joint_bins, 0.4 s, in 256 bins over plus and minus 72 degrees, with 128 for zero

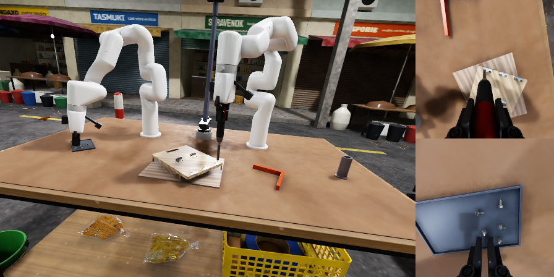R joints -31 5 -8 151 -5 16 -159, 362 -582 39, 8 -11 -99, 82 57 0, 8. L joints 40 -8 -10 122 -2 65 100, 440 118 247, 1 0 -100, 93 -36 1, 29. Camera 1171 141 391, -94 -9 -32, -12 99 7

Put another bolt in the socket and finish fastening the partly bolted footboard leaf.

128 130 128 128 128 126 130 26 128 128 128 129 128 127 128 44
